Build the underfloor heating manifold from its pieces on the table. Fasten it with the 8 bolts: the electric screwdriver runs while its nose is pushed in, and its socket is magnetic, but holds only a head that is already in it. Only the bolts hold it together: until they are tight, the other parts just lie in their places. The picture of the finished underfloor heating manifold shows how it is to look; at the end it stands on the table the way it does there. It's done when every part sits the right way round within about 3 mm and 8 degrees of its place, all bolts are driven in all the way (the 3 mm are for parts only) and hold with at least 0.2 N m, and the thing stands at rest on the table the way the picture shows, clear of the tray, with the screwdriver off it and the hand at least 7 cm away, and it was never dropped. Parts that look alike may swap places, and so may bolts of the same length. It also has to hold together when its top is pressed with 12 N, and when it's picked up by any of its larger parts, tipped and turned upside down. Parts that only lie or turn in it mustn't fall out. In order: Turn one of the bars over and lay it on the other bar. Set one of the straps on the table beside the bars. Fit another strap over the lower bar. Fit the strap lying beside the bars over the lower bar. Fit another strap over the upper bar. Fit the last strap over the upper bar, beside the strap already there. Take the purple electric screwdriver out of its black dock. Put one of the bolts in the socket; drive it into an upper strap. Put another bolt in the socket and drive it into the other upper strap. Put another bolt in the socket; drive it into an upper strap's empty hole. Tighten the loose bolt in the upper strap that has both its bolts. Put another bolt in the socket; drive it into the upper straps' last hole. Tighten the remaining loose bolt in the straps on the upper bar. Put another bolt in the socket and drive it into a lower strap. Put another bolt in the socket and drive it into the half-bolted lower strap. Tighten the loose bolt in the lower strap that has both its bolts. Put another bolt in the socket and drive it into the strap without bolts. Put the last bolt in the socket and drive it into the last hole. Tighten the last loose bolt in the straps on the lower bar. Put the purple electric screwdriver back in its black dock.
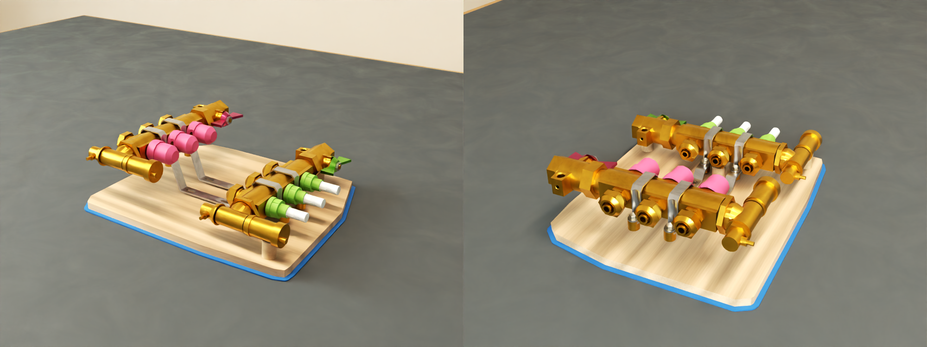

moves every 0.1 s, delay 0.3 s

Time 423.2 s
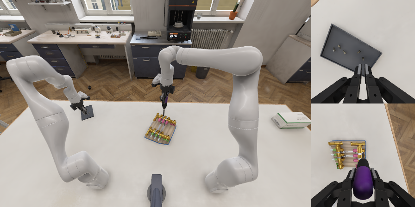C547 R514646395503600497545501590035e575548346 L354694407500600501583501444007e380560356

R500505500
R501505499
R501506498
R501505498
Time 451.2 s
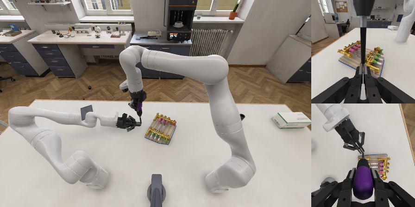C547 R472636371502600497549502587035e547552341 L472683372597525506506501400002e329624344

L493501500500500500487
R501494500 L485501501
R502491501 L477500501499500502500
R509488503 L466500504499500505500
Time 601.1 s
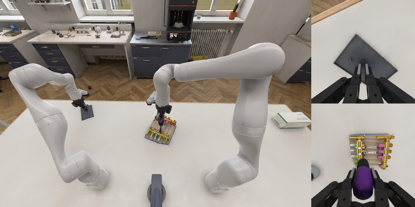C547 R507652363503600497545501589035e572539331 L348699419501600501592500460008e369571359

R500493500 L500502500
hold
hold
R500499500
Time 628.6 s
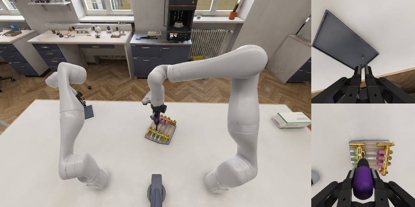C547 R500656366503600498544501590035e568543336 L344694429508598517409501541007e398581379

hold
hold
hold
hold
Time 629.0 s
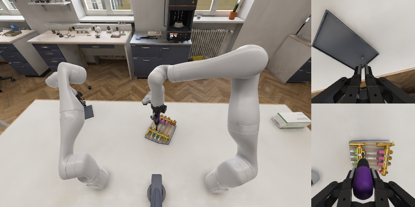C547 R500656366503600498544501590035e568543336 L344694429508598517409501541007e398581379

hold
R500503500
R500501500
R500500501
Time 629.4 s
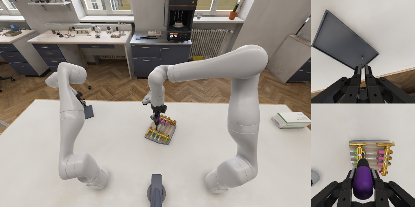C547 R500656366503600498544501590035e568543336 L344694429508598517409501541007e398581379

R500499500
hold
R500500500
hold
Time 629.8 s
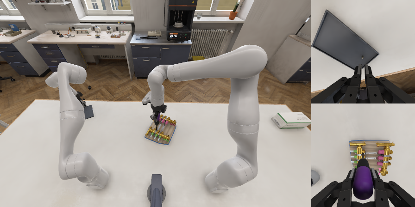C547 R500656366503600498544501590035e568543336 L344694429508598517409501541007e398581379

hold
hold
hold
hold
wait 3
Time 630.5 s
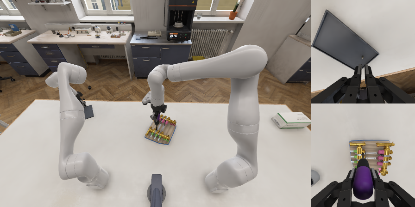C547 R500656366503600497544501590035e568543336 L344694429508598517409501541007e398581379

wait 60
R500499500 L500501500
L500503500501500500500
R501496500 L500505499502499499500
R501492500 L500507498503499499500
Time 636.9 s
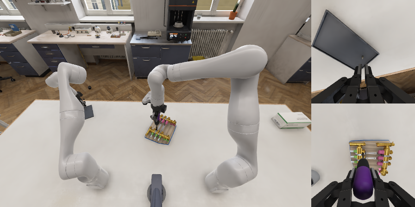C547 R500656366503600497544501590035e568543336 L344694429508598517409501541007e398581379

R500487500 L500508499504499499500
R499484500 L501510500504499499500
R499484500 L500509500
R499485500 L500507500501500499500
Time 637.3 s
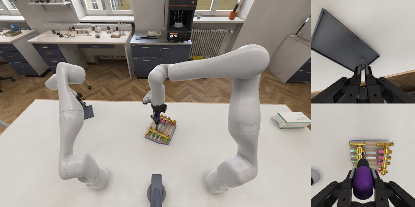C547 R501654366502600498544501590035e568542336 L344696429509598520408500540007e397581379

R500489500 L501504501
R500493500 L500503500
R500496500
hold
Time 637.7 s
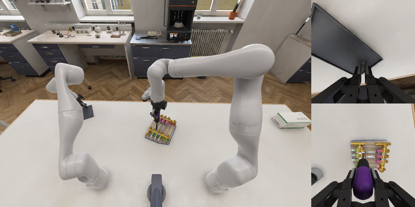C547 R500648366503600498544501590035e569541333 L344700429510597523408500539007e396581379

hold
L500500500500500500493
hold
hold
hold
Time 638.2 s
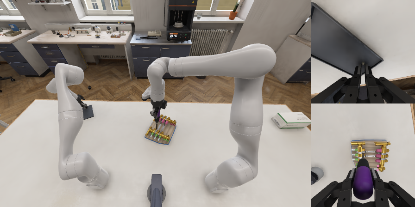C547 R500647366503600497544501590035e569541333 L344700429510597523408500539007e395581379

hold
hold
hold
hold
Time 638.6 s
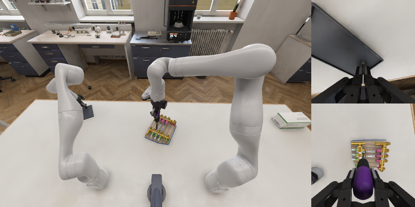C547 R500647366503600497544501590035e569541333 L344700429510597523408500539002e395581379

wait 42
R499497500 L500498500
R497493501500501500500 L500496500
R493488501500503500500 L502491500500502501500
R487483502500505500500 L506486497499507503500
R480478503500508500500 L512483494498513504500
R473475505500511499500 L518482490497520506500
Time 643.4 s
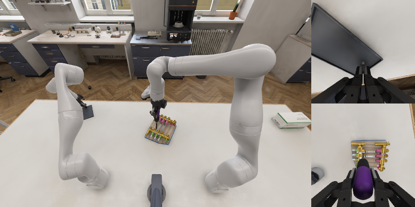C547 R500645366503600497545501589035e569541333 L344699429510597523408500540002e395581379

R468475505500513499500 L524484487497527507500
R464478506500514500500 L529485485497532508500e527480491
R464482506500514501500 L531489483496534508500
R468487505500512500500 L532491483496534507500
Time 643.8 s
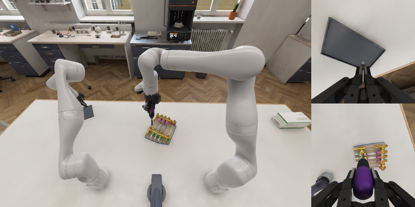C547 R490636368503600497557501582035e563542333 L350692426508598519420495560002e400575376

R475491503501509500500 L532492483496535506500
R483494502501506500500 L533494483497535505500
R490497502500504501500 L533495484498535504500
L533497483498535503500
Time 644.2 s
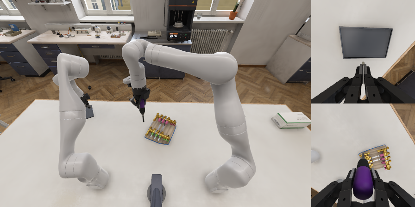C547 R476629371502600496572501570035e550548337 L363687418505599511460492591002e411566371

L534496484498535503500
R500499500 L534496484499535502500
L534496483499535501500
L534496483500535500500
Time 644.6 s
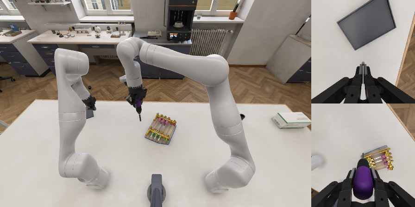C547 R472628371502600496575502566035e546550337 L377686411503600506513494599002e418558364

L534496484501535499500
L533497483501535498500
L533497483501534497500
L534498485502533496500e488488482
